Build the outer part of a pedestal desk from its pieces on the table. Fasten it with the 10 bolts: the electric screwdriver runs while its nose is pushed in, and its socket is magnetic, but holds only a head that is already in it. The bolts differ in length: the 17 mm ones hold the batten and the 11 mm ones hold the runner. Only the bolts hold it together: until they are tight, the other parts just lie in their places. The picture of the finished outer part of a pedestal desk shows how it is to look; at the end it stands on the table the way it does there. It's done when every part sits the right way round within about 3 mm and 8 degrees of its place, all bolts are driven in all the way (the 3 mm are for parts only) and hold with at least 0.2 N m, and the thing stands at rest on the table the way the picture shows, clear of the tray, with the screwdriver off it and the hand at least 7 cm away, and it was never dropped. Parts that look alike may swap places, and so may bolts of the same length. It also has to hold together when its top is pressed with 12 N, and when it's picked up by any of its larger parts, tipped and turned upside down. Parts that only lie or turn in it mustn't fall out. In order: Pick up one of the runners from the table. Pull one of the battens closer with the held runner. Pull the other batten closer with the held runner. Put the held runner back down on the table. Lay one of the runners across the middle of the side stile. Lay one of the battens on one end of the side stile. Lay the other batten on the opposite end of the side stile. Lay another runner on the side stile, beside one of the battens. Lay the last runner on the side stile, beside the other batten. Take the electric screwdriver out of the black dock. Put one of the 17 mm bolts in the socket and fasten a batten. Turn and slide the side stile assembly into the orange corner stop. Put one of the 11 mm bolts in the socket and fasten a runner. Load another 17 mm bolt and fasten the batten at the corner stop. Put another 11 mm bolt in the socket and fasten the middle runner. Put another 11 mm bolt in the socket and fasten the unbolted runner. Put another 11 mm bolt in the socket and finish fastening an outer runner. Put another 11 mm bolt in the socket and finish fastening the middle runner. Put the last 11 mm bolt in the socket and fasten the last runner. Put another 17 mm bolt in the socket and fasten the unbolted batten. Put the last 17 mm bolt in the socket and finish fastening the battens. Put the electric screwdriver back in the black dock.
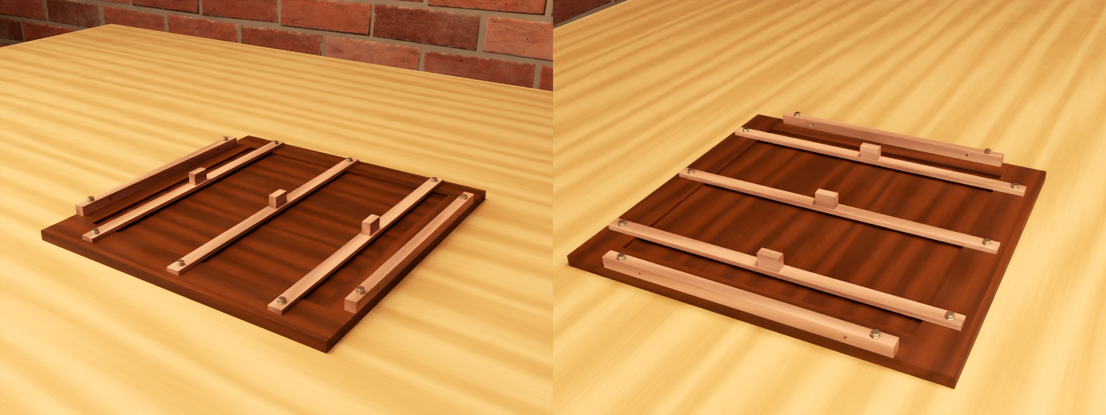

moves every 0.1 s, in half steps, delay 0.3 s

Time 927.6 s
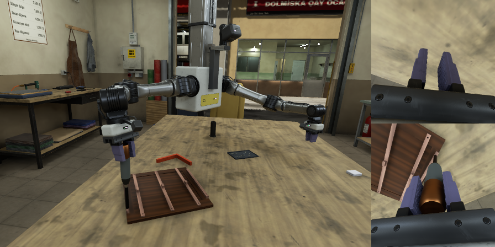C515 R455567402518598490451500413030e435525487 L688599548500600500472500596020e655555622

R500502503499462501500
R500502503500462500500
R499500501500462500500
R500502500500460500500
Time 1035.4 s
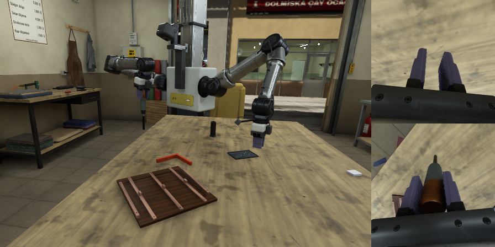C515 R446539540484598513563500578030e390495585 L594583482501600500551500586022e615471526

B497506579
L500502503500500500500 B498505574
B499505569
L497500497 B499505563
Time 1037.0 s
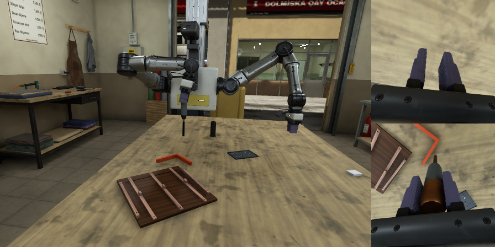C515 R498539516480598503516500599030e427495528 L654583540501600500501500600022e650471589

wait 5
R500504500 L500506500
R500518500e500520500 L500520500e500520500
R500536500e500540500 L500538500e499540501
R500550500e500554500 L500552500e497554503
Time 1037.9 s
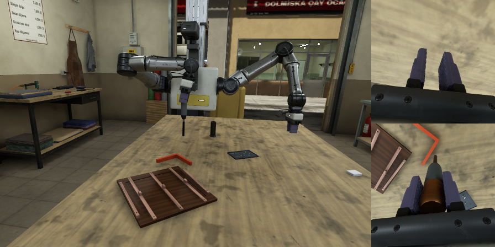C515 R498539516480598503516500599030e427495528 L654583540501600500501500600022e650472588

R500554500e500556500 L500554500e499556501
R500554500e500554503 L500554500e499556501
R500546500e500548503 L500548500e496550502
R500532500 L499534499e495536503
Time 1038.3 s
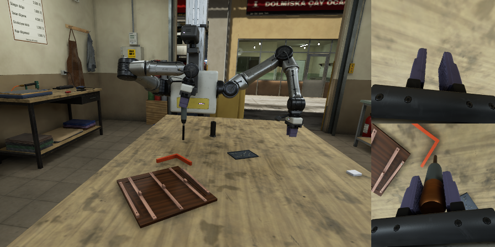C515 R498548516480598503516500599030e427505527 L654591540501600500501500600022e650481588

L499516499
hold
hold
hold
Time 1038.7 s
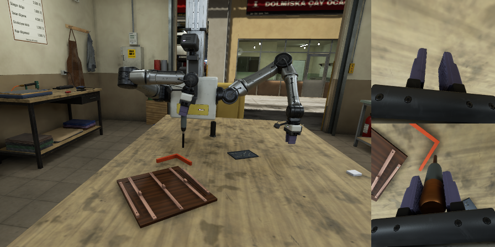C515 R498557517480598503516500599030e427513528 L654600540501600500501500600022e650489589

hold
R500500500
hold
hold
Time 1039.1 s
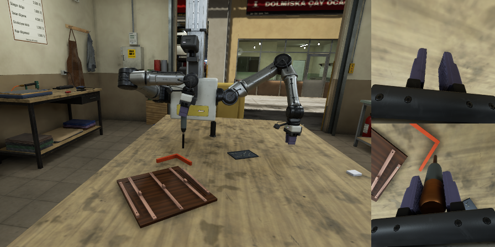C515 R498556516480598503516500599030e427513527 L654600540501600500501500600022e650489589

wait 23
Le507510514
Le516524530
Le521534540
Le522536541
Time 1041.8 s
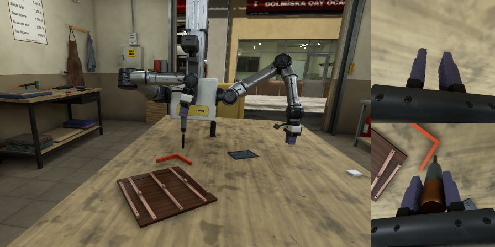C515 R498557516480598503516500599030e427513527 L654600540501600500501500600022e650489590

Le521540540
Le519540538
L500502500e518542537
Le516542536
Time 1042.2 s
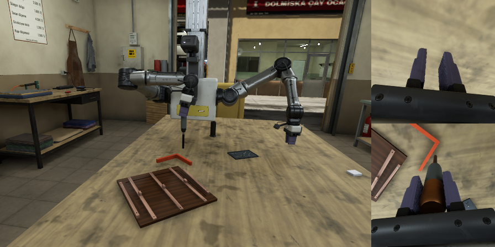C515 R498557516480598503516500599030e427513527 L654600540501600500501500600022e655497598

Le516544533
Le515544532
Le513546530
Le510546528
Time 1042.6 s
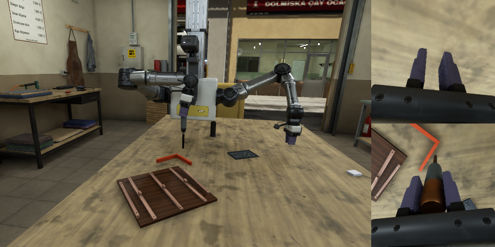C515 R498557516480598503516500599030e427513527 L654600540501600500501500600022e658505605

Le510544525
hold
hold
hold
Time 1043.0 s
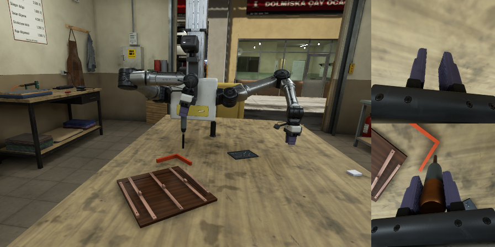C515 R498557516480598503516500599030e427513527 L654600540501600500501500600022e661515611

hold
hold
hold
hold
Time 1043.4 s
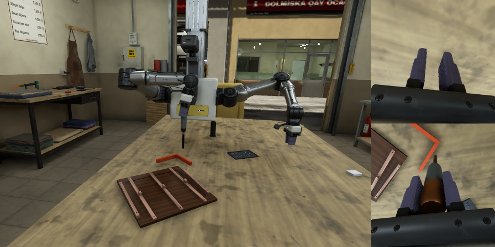C515 R498557516480598503516500599030e427513527 L654600540501600500501500600022e661516612

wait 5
R500498497 L499500499
R499498492e502490504 L491500495501502501500
R500498482500498500500e504486504 L481498488503502505505
R501498466500496500500 L463498478508504509500
R500498449500494500500 L447498469509508514503
R500500431500492500500 L425502458511510518500
R502498416500490500500e522508490 L411500450513512522503
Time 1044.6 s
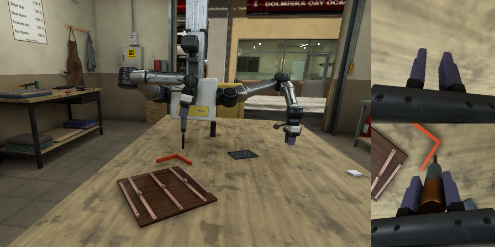C515 R498557514480598503515500599030e427512528 L651600538498600502502498600022e662517609

R501498408499488499500 L402500445516512525500
R500498404497488500500 L402496442516512525500
R499504408499490501500 L400496447514512526500
R501510418500490500500 L401496449514512526500
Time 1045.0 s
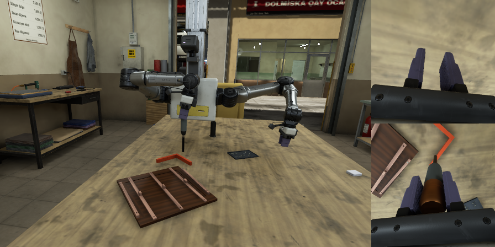C515 R498557499480598503509499600030e431514526 L635600530486598511510491599025e665526595

R500516436499492499500e528512490 L401498449514512526500
R500518455497494500500 L402498445513512528500
R500516473 L402498445512512529500
R501514487500498500500 L400498447512512529500
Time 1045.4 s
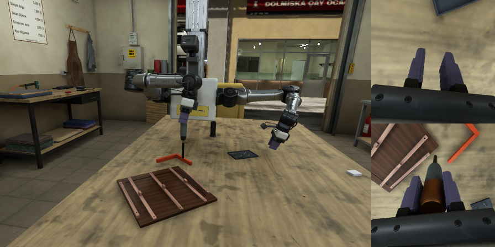C515 R498558481480598501502499600030e438518523 L615599519470592524521482596026e665540576

R500508497 L398496447512510529500
L397496444510510528500e455554409
L399494442510510528500
L403492441510510528500
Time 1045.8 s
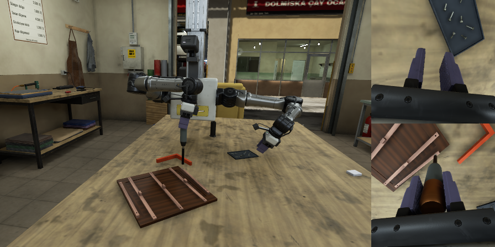C515 R498562476479598500500500600030e440519522 L594599508455582535533479592026e659553557

L406492443509508529500
L405494445509508529500
L405494445509508529500
L405492445509506529500
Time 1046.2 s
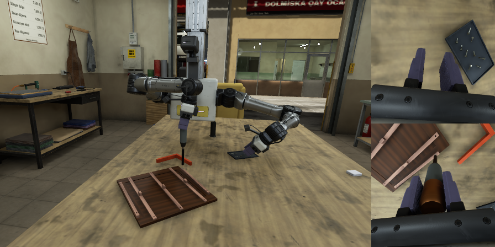C515 R498562476480598500500500600030e440520522 L574597496442569545544480588026e647564539

L405492445508506531500
L405496445508506531500
L403496444508504531500
L404494442508504531500
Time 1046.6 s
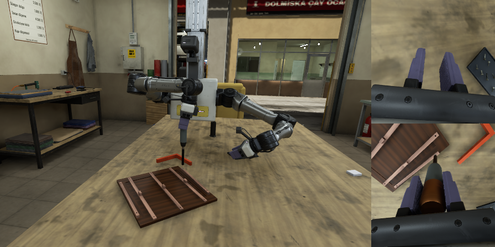C515 R498562476480598500500500600030e440520522 L554596485432552552552485584026e630573526

L406494443508504531500
L410496447507502528500
L422496455507502525500e402506466
L438496464506502521500
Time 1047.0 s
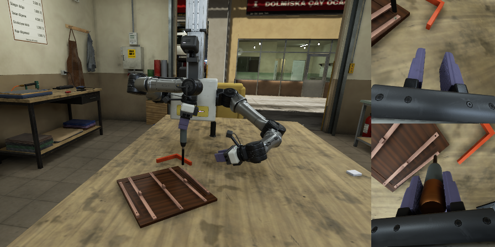C515 R498562477480598500500500600030e440520522 L534595473425533558559492581026e609579515

L459498474502500515500
R501498499 L474500485501498508500
L488500492
hold
